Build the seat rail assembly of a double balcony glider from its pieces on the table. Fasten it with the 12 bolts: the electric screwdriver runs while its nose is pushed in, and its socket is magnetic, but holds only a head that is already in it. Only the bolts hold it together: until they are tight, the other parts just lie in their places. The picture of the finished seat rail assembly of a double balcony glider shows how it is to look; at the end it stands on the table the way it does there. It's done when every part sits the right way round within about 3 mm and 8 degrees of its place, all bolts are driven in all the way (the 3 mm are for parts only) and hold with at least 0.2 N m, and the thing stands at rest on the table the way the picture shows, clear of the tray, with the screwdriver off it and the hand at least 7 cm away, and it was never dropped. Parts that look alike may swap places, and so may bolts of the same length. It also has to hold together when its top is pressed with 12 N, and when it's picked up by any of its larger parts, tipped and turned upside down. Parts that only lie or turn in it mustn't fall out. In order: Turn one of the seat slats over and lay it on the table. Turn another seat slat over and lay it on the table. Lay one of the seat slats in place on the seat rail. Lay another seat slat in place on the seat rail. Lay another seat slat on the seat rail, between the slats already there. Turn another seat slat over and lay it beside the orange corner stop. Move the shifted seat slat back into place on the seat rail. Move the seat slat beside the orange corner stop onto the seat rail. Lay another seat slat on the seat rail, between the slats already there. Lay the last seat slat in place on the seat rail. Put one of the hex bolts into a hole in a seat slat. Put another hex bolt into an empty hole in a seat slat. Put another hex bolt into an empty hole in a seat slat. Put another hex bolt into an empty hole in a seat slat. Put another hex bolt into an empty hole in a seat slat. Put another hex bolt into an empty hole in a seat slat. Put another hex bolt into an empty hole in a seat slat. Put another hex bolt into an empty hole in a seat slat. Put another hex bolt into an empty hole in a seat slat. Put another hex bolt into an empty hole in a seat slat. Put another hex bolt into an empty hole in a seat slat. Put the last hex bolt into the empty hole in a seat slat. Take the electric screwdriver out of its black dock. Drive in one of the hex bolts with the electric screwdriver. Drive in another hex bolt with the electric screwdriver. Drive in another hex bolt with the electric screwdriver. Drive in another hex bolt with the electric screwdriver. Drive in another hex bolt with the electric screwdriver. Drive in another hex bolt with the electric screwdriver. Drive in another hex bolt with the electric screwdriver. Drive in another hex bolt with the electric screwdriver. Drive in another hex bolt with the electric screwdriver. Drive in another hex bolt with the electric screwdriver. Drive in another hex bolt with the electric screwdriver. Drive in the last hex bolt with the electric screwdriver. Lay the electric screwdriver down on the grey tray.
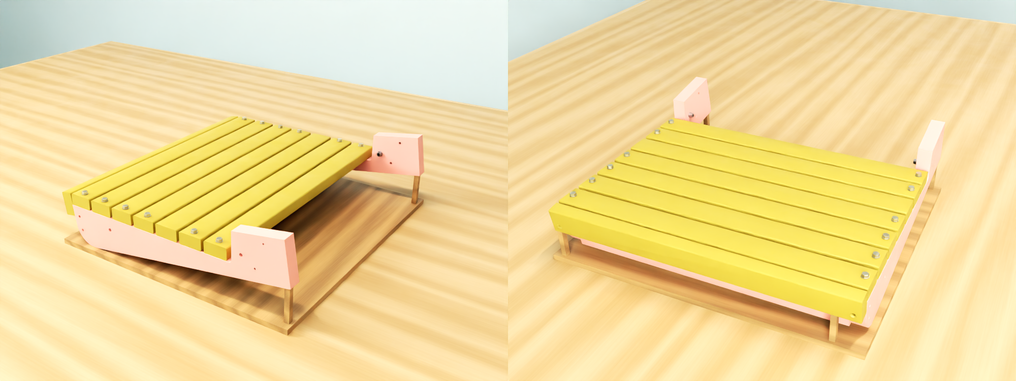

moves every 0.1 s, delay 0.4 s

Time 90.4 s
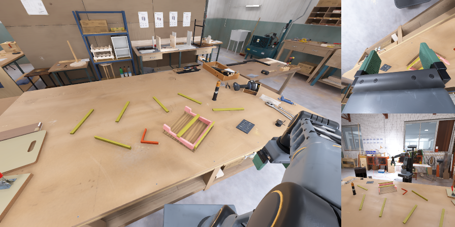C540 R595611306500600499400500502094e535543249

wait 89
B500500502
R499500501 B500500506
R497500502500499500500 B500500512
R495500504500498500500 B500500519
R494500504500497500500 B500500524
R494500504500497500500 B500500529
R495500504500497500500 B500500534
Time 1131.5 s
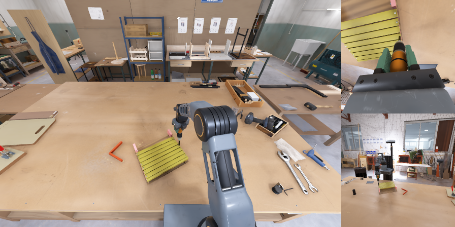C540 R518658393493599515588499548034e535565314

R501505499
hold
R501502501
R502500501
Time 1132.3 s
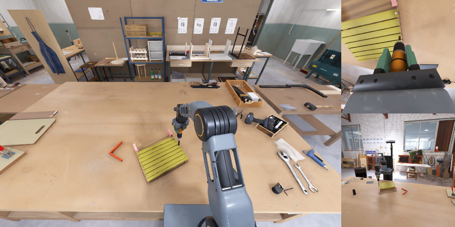C540 R518659393493599515588499548034e535565315

hold
hold
hold
hold
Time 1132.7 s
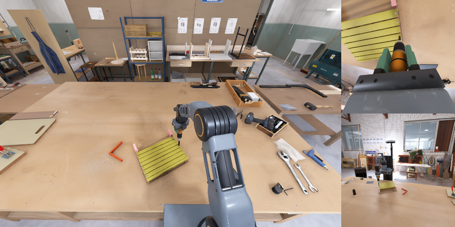C540 R518659393493599515588499548034e535565315

hold
hold
hold
hold
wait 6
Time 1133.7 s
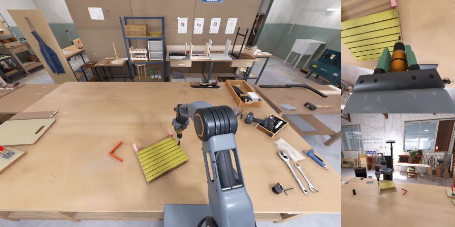C540 R518659393493599515588499548034e535565315

R500501500
R500502500
R500503500
R501504500
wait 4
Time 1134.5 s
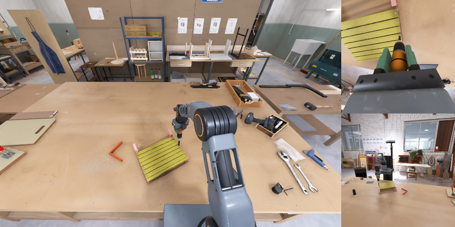C540 R518660393493599515588499548034e535566315

hold
hold
R501503500
hold
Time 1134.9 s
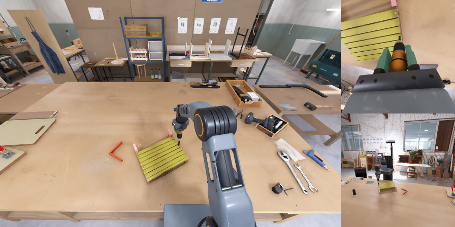C540 R518660393492599515588499548034e535566315

hold
R501503500
hold
hold
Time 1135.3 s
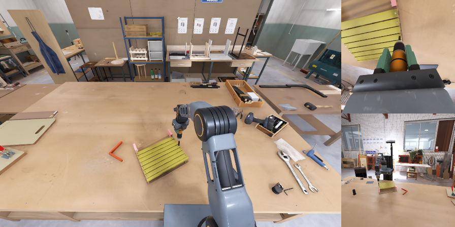C540 R518660393492599515588499548034e535566315

R500503500
hold
hold
R501503500
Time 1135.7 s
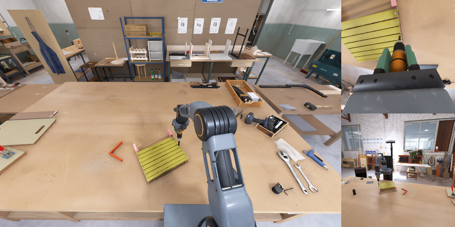C540 R518660393492599515588499548034e535566315

hold
R500503500
hold
R500503501
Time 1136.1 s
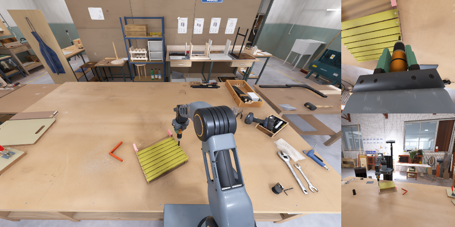C540 R518660393493599515588499548034e535566315

hold
hold
R500504500
hold
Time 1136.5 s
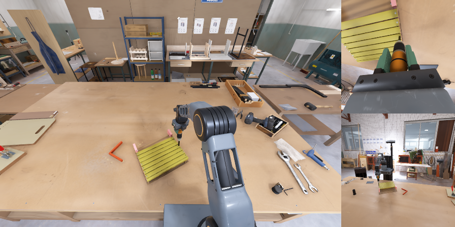C540 R518660393493599515588499548034e535566315

R501503500
hold
hold
R501503501
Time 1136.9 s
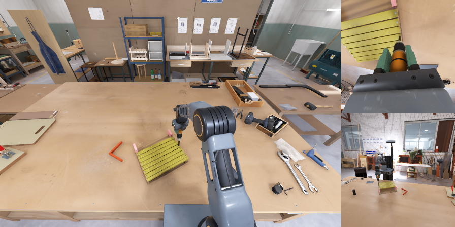C540 R518661393493599515588499548034e535566316

hold
hold
R500503501
hold
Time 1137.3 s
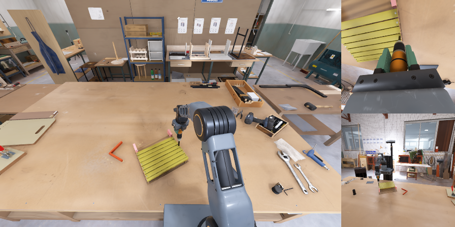C540 R518661393493599515588499548034e535566316

hold
hold
hold
R501503500
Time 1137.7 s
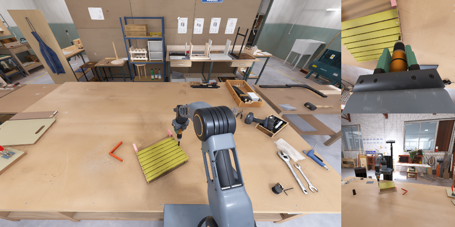C540 R518661393493599515588499548034e535566316

hold
hold
R500503500
hold
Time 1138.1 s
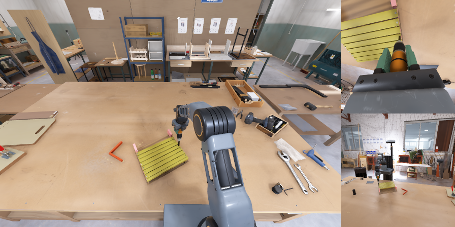C540 R518661393493599515588499548034e535567316

hold
R501503501
R501505501
R501503501
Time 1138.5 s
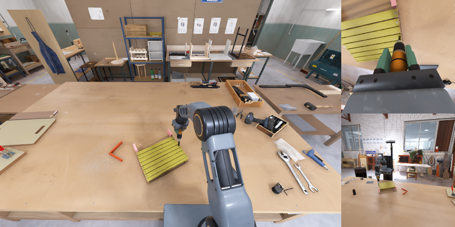C540 R518661393493599515588499548034e535566316

R500503500
hold
R501504501
R501504501500500500500
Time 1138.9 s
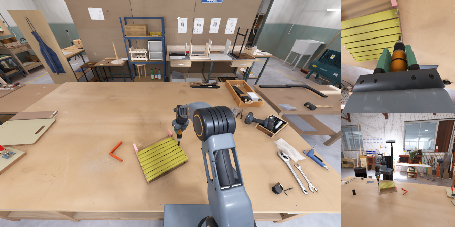C540 R518661393493599515588499548035e535567316

hold
R500504501
hold
R500505500
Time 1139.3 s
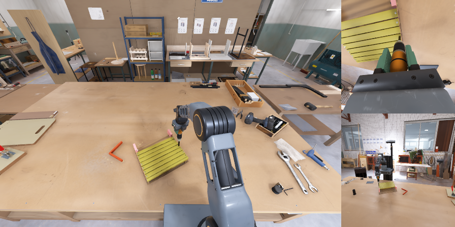C540 R518661393493599515588499548034e535567316

R500505500
hold
hold
hold
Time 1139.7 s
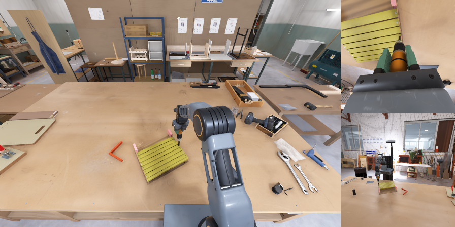C540 R518662393493599514588500548034e535567316

R500506501
hold
R500499501500500500500
hold
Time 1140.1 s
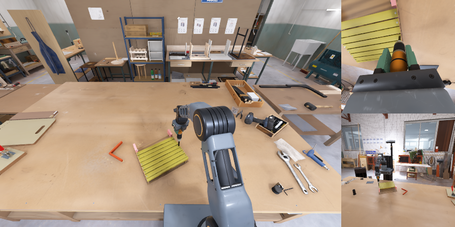C540 R518662393493599515588499548034e535567316

hold
R500503500
hold
hold
hold
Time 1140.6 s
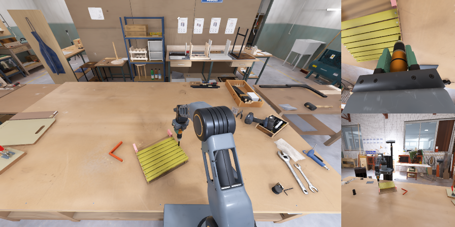C540 R518661393493599514588500548034e535567316

R500501501
R500499501
hold
hold
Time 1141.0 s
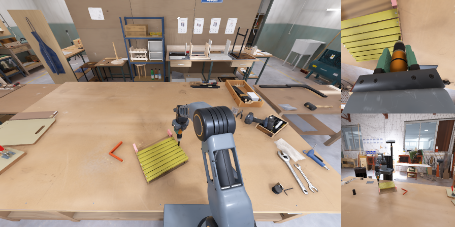C540 R518661393493599514587499549034e535567316

hold
hold
hold
R500500500
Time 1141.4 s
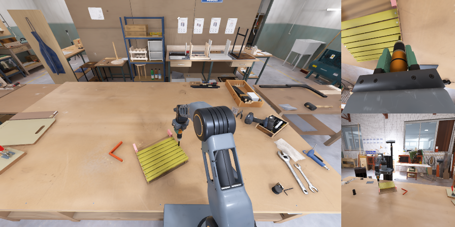C540 R518661393493599514588500548034e535567316

hold
hold
hold
hold
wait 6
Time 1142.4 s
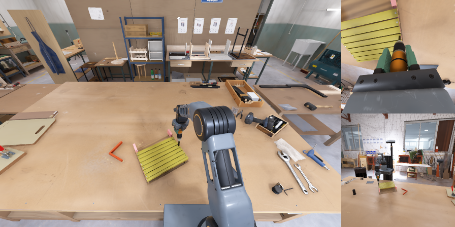C540 R518661393493599514588499548034e535566316

hold
hold
hold
hold
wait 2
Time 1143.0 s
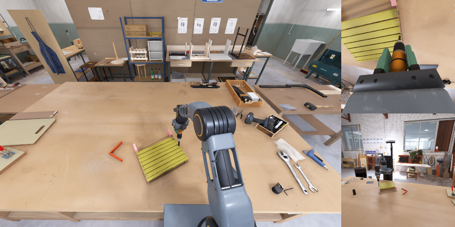C540 R518661393493599514588499548034e535566316

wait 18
R500499500
R499498500
R499494501
R498490503501500500500
R496485508
R493487513500499500500
R490491517500498500500
R488495519500498500500
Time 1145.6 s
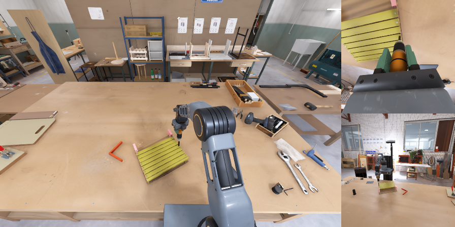C540 R518660393493599514588499548034e535566315

R490498516
R494501511501499500500
R497501505
hold
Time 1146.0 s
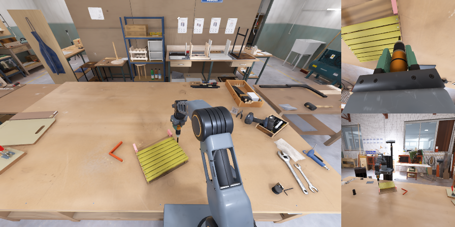C540 R514655400493599515587499550034e533570318

hold
hold
R501499500
hold
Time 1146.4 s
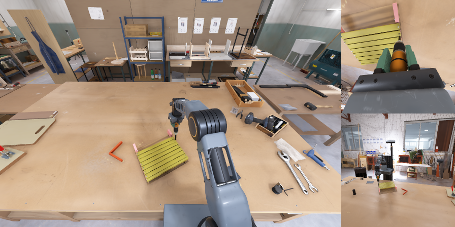C540 R512656404493599515586499551034e532573320

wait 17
R500499501499500500500
R499500503
R498502504
R497502504
R497502503
R499501502
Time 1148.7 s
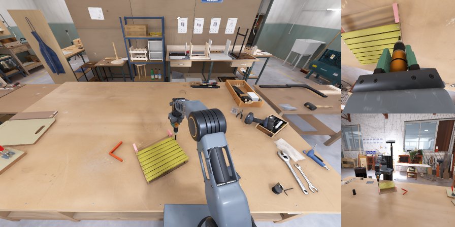C540 R512656404493599515586499551034e532574321

R501501501
R501501500
R500501500
R500501500
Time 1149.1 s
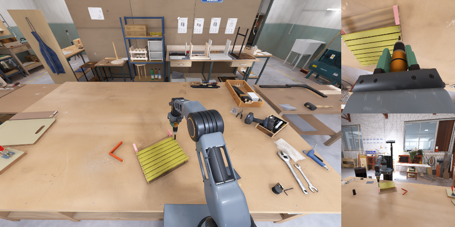C540 R511657406493599514586499551034e531576322

R500501500
R501503500
R501504500
R501506500
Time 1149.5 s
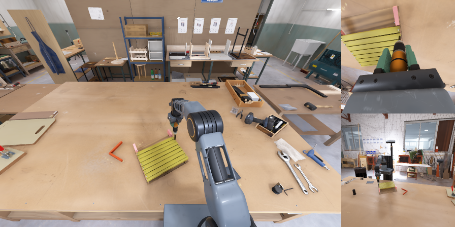C540 R511658406493599515586499551034e531576323

R500506500
hold
R500503500500500500500
R501501499
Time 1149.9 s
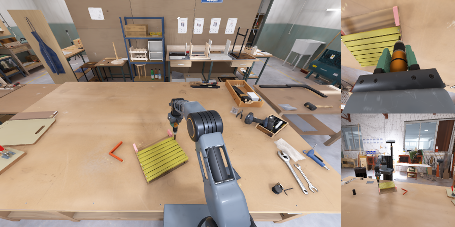C540 R511659407492599515586499551034e531576323

R501499500
hold
hold
R500500500
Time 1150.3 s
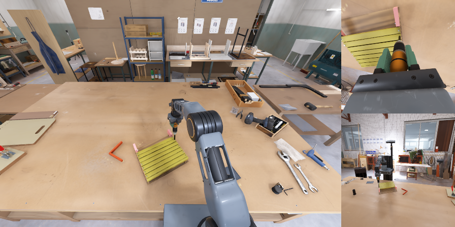C540 R511659406492599514586500551034e531577323

hold
hold
hold
hold
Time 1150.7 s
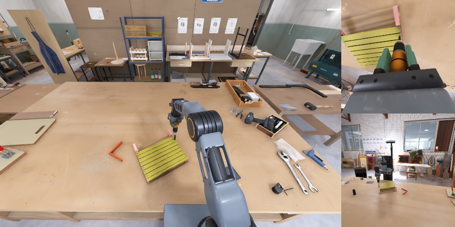C540 R511659406492599514586500551034e532577323

hold
hold
hold
hold
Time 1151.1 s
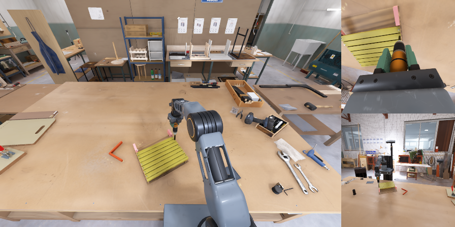C540 R511659406492599514586500551034e532577323

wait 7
R500501500
R500502500
R501504500
R501504501
hold
hold
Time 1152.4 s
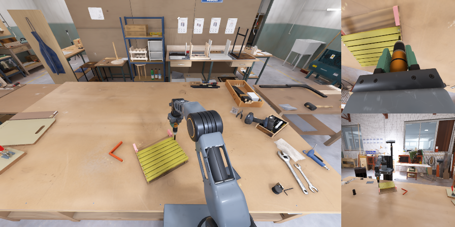C540 R511659406492599514586500551034e531577323

hold
R500503501
hold
R500503500
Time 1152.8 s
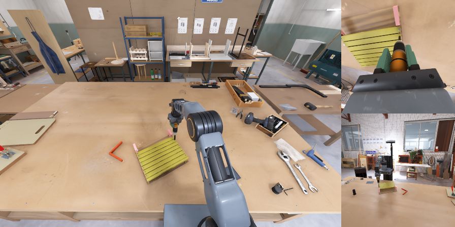C540 R511660407492599514586500551034e532577324

hold
hold
R500503501
hold
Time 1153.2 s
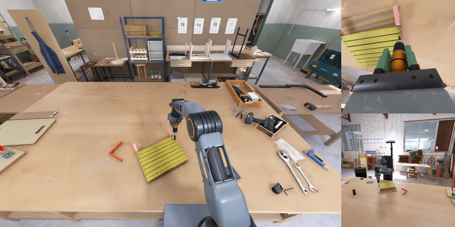C540 R511660407492599514586500551034e531577324

R501503500
hold
R500503500
hold
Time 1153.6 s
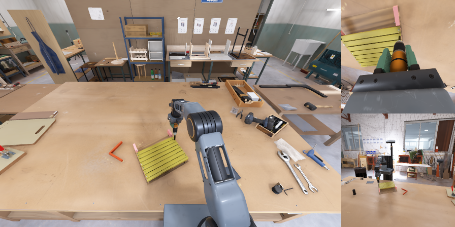C540 R511660407492599514586500551034e531577324

hold
hold
hold
R500503500
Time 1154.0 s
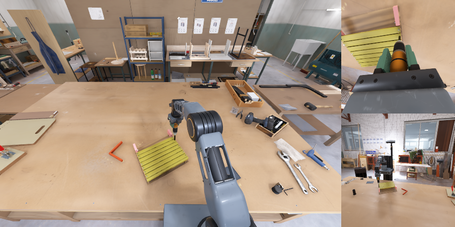C540 R511660406492599514586500551034e531577324

R501504500
hold
hold
R500503501
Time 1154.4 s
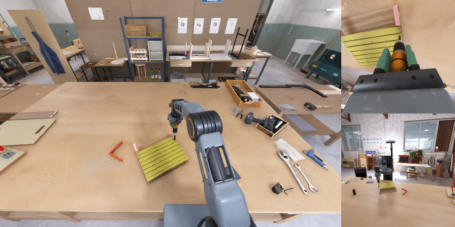C540 R511660406492599514586500551034e531577324

hold
hold
hold
hold
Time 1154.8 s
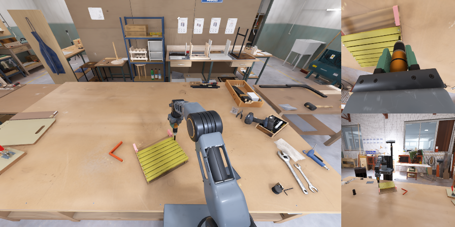C540 R511660406492599514586500551034e531577324

hold
hold
R500503500
hold
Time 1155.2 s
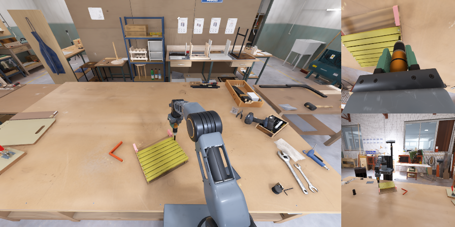C540 R511660407492599514586500551034e531578324

R500503500
hold
hold
R501503500
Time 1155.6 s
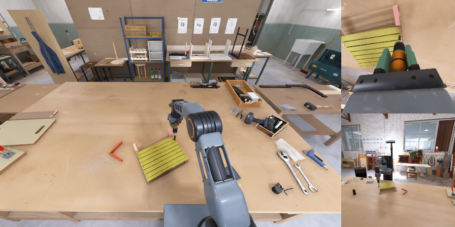C540 R511661406492599514586500551034e531577324

hold
R501504501
hold
hold
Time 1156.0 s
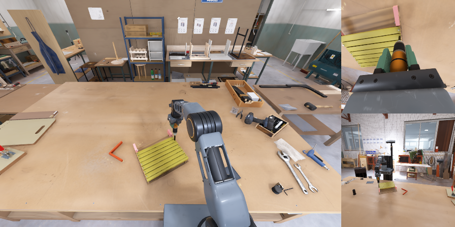C540 R511661406492599514586500551034e531577324

R500503500
hold
hold
R500504501
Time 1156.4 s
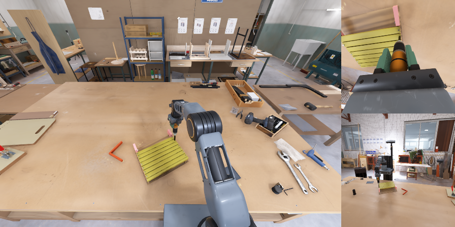C540 R511661406492599514586500551034e531578324

hold
R500504501
hold
hold
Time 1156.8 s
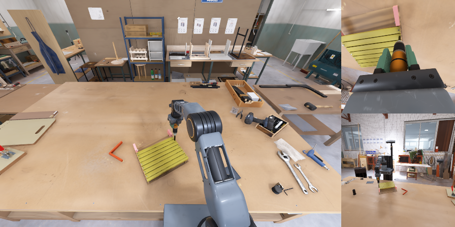C540 R511661406492599514586500551034e531578324

R500504500
R500505500
hold
hold
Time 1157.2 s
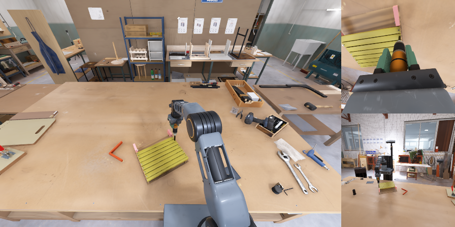C540 R511661407492599514586500551034e531578324

hold
hold
R500505501
hold
R500506500
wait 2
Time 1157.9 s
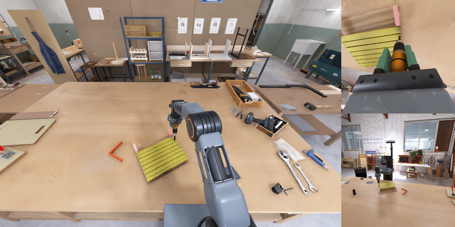C540 R511662407492599514586500551034e531578324

R500506501
R500507501
hold
R500499501500500500500
